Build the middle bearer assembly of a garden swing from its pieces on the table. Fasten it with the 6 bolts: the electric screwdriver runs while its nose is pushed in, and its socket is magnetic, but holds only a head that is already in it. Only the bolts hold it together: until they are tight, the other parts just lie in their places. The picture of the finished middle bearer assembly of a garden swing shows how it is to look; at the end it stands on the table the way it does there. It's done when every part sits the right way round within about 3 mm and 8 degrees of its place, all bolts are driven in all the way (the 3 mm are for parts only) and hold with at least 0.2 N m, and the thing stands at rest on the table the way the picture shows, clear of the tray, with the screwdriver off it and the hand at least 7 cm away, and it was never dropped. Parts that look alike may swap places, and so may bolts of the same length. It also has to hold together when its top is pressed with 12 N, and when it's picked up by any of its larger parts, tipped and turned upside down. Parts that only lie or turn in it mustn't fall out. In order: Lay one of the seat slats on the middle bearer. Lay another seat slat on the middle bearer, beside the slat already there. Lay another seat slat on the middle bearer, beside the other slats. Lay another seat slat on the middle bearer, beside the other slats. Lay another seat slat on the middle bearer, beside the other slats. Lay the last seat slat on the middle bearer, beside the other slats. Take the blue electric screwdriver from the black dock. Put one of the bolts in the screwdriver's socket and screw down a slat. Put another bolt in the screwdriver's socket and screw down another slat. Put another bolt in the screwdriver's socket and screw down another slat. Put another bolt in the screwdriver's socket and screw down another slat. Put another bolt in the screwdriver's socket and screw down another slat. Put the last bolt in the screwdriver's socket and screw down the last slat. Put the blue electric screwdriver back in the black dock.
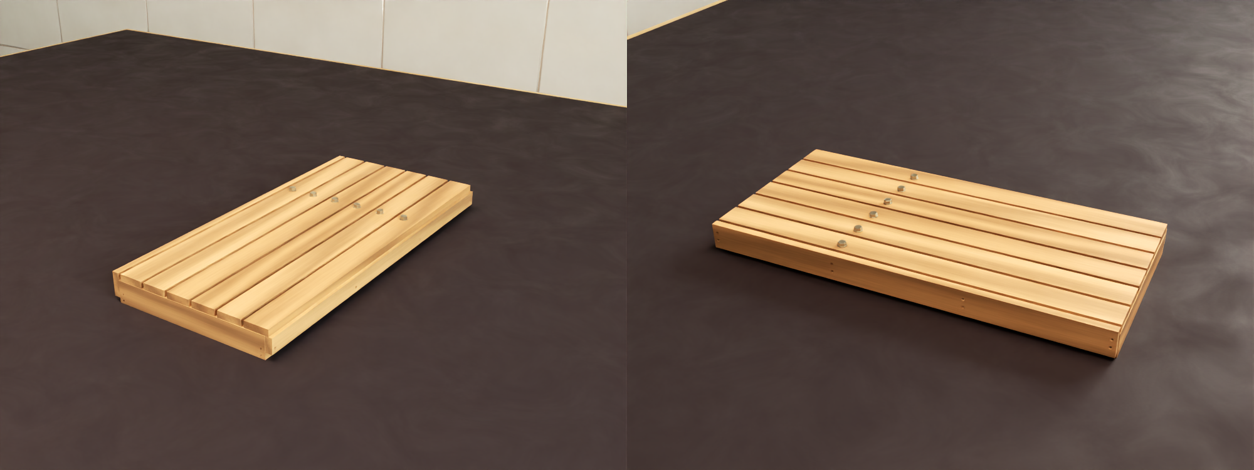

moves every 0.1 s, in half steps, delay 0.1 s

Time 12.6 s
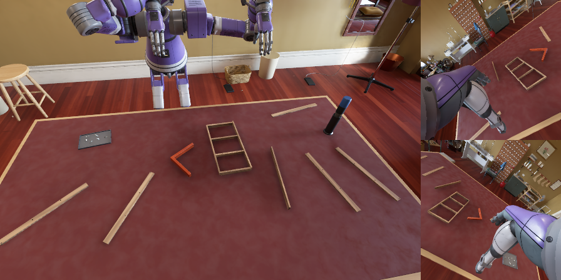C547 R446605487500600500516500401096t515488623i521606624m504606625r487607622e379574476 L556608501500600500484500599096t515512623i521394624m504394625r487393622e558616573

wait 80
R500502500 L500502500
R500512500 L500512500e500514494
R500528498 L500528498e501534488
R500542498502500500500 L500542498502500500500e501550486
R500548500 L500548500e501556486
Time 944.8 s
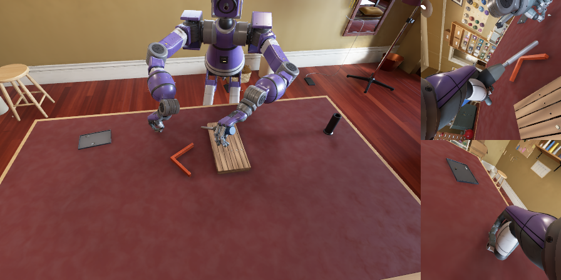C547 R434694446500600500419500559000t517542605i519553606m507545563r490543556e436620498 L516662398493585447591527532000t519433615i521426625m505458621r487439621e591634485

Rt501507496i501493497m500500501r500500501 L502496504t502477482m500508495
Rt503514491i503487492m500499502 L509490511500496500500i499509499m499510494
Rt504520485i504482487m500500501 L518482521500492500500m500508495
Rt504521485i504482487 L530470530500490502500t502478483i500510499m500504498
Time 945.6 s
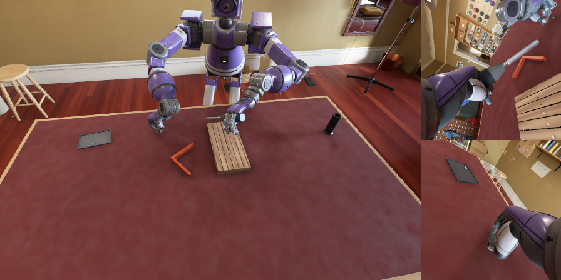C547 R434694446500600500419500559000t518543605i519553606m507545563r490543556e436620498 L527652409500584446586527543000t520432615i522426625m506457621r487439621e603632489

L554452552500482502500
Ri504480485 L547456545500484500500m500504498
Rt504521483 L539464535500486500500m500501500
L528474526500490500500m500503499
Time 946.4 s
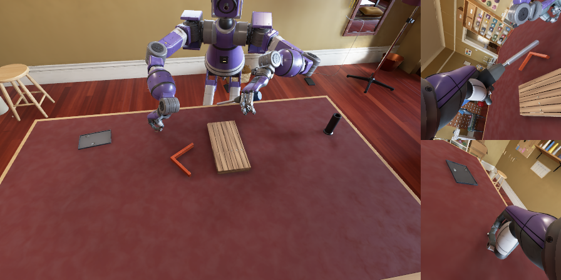C547 R434691446500600500419500558000t517543606i519552607m507545563r490543556e436619498 L542640422508583446578529556000t519432614i522426625m505458621r487439621e618627499

R508474505500470500500t501499498i500500498m500499506r500497506
R511482507500464500500t500491501i499507501m500498508r500499506 Lm500504499
R511488507500464500500m500499508r500499506 Lm500503499
R512488505500462500500t500494501m500500503r500500505e481476513 Lm500505498
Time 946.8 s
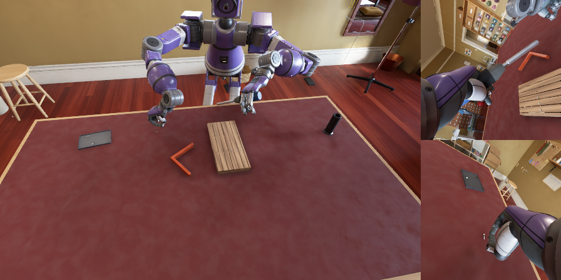C547 R436686447500600500408500538000t518538606i519556607m507543570r490541562e431614501 L542640422509584446578528556000t519432614i522426625m505457621r487439621e618627499

R513490507500462500500m500500502 Lm500507496e502496500
R513490507500462500500m499501502
R511490507500462500500 Lm500505497
R513492507500464500500 Lm500503499
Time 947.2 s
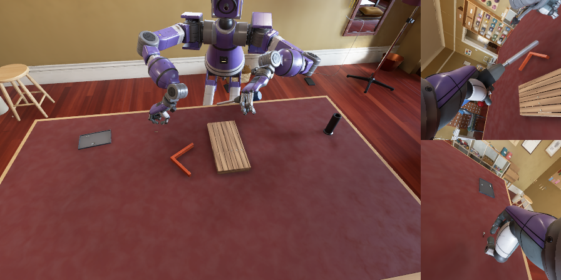C547 R439684448500600500400500510002t518534606i519559608m506543574r490540566e426609504 L542640422508584446578529556000t519432614i522426625m505458621r487439621e618627498

R513490507500464500500
R513490507500464500500 Lm500504498
R513490507500462500500e483484517 Lm501502499
R511492507500464500500 Lm501505498
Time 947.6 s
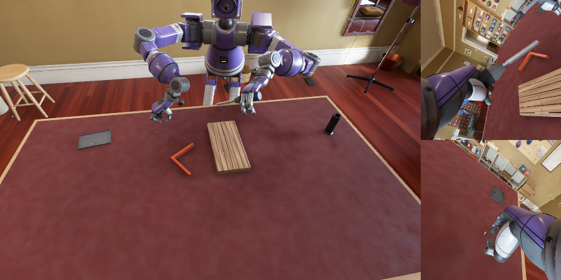C547 R442682450500600500402500482002t518534606i519560608m506544574r490540566e422607508 L542640422508584446578528556000t519432614i522426625m505457622r487439621e618627498

R513492507500462500500 Lm500508495
R511492509502462500500 Lm501506497
R511490507500464500500 Lm501502499
R513492507500462500500 Li499511498
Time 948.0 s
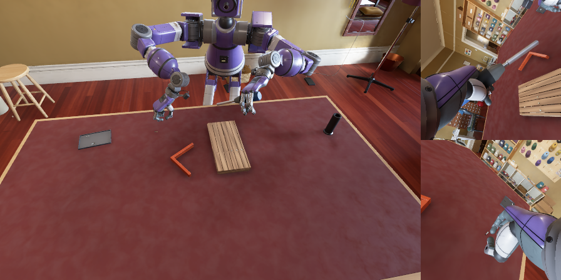C547 R444680451499600500411500454002t518534606i519560608m506544574r490540566e418605513 L542640422508584446578528556000t519432614i522426625m504458621r487439621e619626499

R513492507500462500500e480490524 Lm501504499
R513492507500464498500 Lm501506497
R513492507500462498500 Li500510499m500508495
R511494507500462500500 Lt501478484m500509495
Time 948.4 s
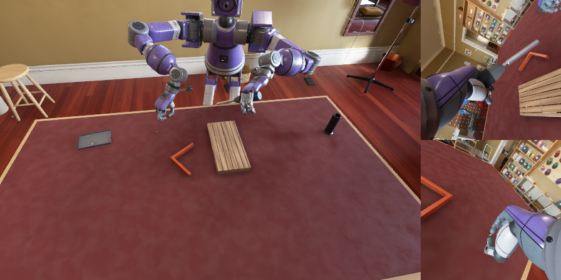C547 R447678453500600500428500431002t518534606i519560608m506544574r490540566e413603518 L542640422508584446578528556000t519432614i521426625m504457622r487439621e619625499

R511492507500462500500 Lm501504498
R511490507500462500500e482494527
R511490507500464500500 Lt503477483
R511490507500464498500e478514530 Lt503477482m501502499
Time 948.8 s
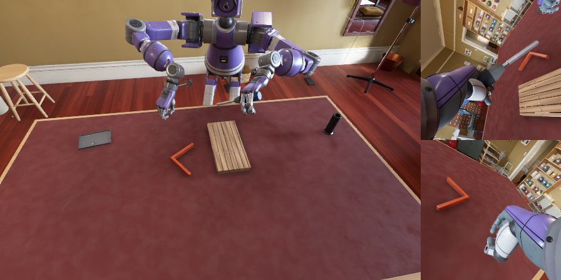C547 R449676454499600500451499413002t518534606i519560608m506544574r490540566e409603523 L542640422509584446578528556000t518433615i522426625m504458621r487439621e619626499

R510488505500464498500
R511492509500462500500 Lm501504499
R513492509500462500500 Lt502478484m501506497
R513490509500462500500 Lm501508496
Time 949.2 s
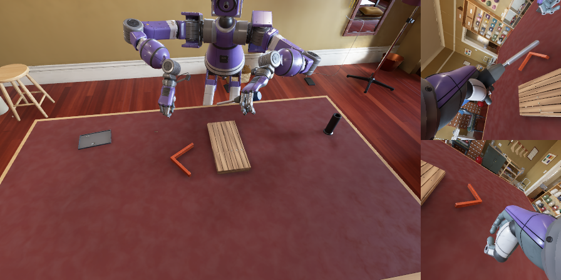C547 R452674456499600500478500402002t518534606i519560608m506544574r490540566e405604530 L542640422508584446578528556000t518432614i522426625m505456622r487439621e619626499

R511490509500468500500 Lm501507496
R506494506500482498500 Lm501503498
Lt503477482m501504498
hold
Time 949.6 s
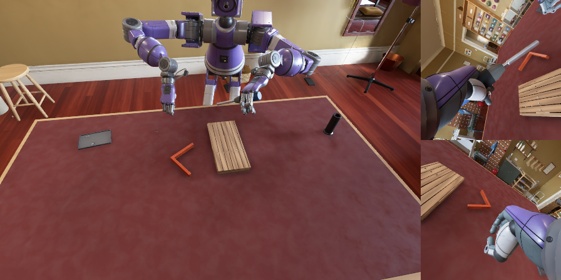C547 R454672457500600500497500400002t518534606i519560608m506544574r490540566e403605534 L542640422508584446578528556000t518433615i522426625m504457621r487439621e619626499

hold
Lt503478484
R502498502500492500500
R506496504500476500500
R509492507500466500500 Lt503477483
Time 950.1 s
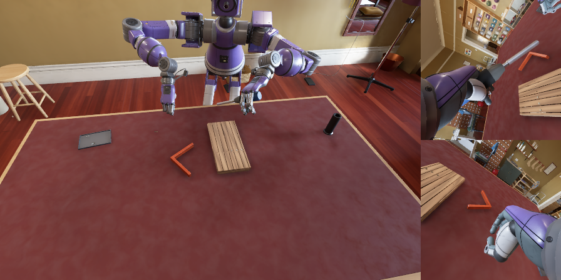C547 R454672458500600500499500400002t518534606i519560608m506544574r490540566e402605534 L542640422509584446578528556000t518433615i522426625m504457622r487439621e619626499

R511492509500464500500 Li499510499
R513492507500462500500 L500498502t503477482
R512490505500462500500
R510490505500464500500
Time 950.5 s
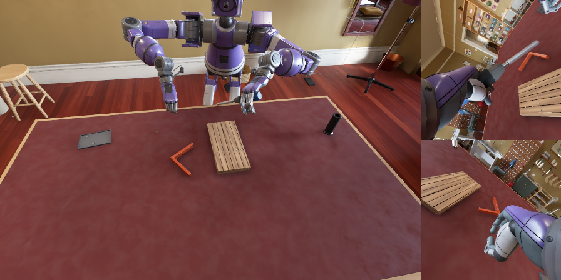C547 R457671459499600500527500404002t518534606i519560608m506544574r490540566e401605537 L542640422508584446578529556000t518433615i521426625m504457622r487439621e619626499

R513490507500462500500e500492502 Lt503478484i499511498
R513492507500462500500
R513492507500462500500
R513494507500462500500 Lt504477483i500509499
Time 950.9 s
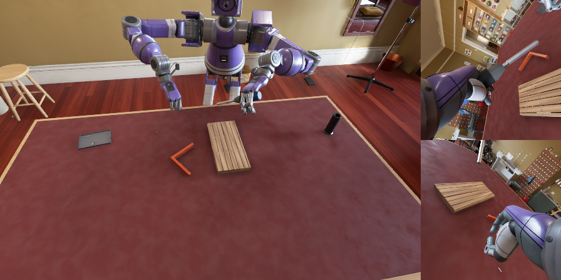C547 R459669460499600499553500415002t518534606i519560608m506544574r490540566e401604538 L542640422509584446578529556000t518433615i521427625m504457622r487439621e619625499

R513492507500464500500 Lt504477482
R513492507502462500500
R513492507502462500500
R511490507500462500500 Li500510498
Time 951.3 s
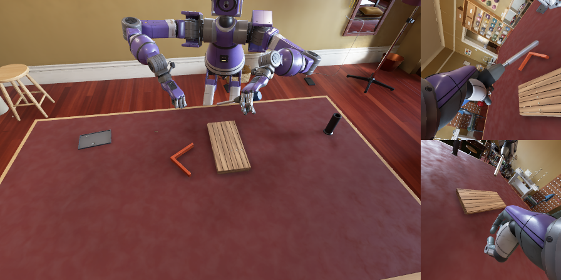C547 R462667462499600500574500433002t518534606i519560608m506544574r490540566e401605536 L542640422509584446578528556000t518432614i521426625m504457622r487439621e619625499

R511490507500462500500 Lt503478484
R511492507500462500500e509498481
R511492507500462500500 Lm501505497e500504500
R511492507500462500500e510500479 Lt504477483i499509499
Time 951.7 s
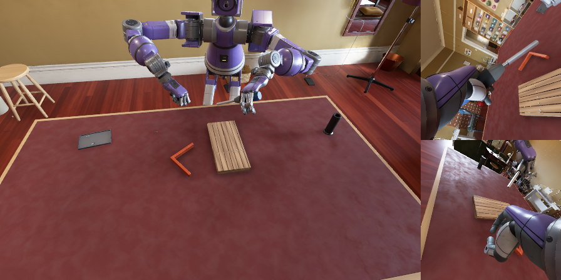C547 R465665464500600500591500458002t518534606i519560608m506544574r490540566e403606533 L542640423509584446578528556000t518433615i521427625m504457622r487439621e619625499

R511492507500462500500 Lm501506496
R512488505500462500500 Lm500508496
R513494509502462500500 Lm500507496
R513490507500464500500 Lt503477482i500510499m500505498
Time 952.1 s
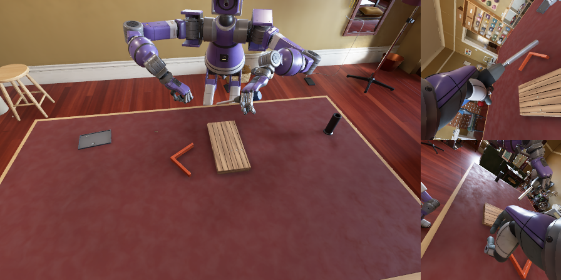C547 R467663465500600500599500486002t518534606i519560608m506544574r490540566e406606528 L542640423509584446578528556000t518433615i521426625m505458621r487439621e619625499

R513492507500464500500
R511490507500464500500e518494475 Lm500506497
R511490507500462500500 Lt502478483m500508495e502506496
R511490507500462502500e522494472
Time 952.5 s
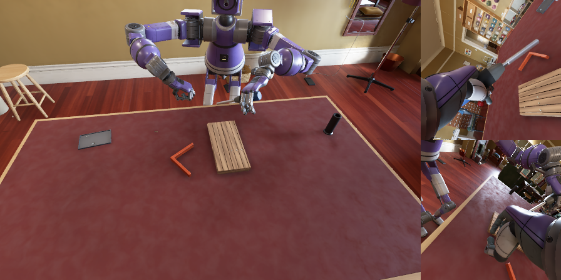C547 R470661467500600499599500514002t518534606i519560608m506544574r490540566e409606523 L542640422509584446578528556000t519432615i521426625m506457622r487439621e619625499

R509490507500462502500 Lm500506497
R512486505500464500500 Li499511498m500503499
R515494507502462500500
R514492505500462500500 Lm500507496
